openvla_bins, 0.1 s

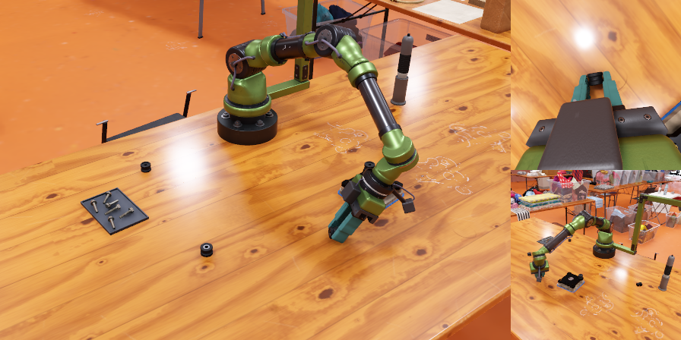R 178 131 1272, -51 75 43, -10 -54 83, 26. Camera 815, 1 -84 -54

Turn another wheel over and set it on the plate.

128 128 128 128 128 128 0
